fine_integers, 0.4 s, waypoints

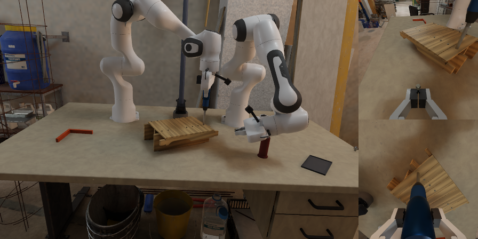R 369 113 264, 0 0 -100, 97 -26 0, 36. L 520 245 131, -17 -94 -31, -98 18 0, 2. Camera 1473 -35 515, -94 2 -33, 0 100 5
36931,11329,26433,-24906,-19146,78,3629,52044,24466,13077,12855,-15321,9310,170

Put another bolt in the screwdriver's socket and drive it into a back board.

36582,11329,26233,-24982,-19196,-194,2689,52018,24455,13114,12846,-15334,9284,10
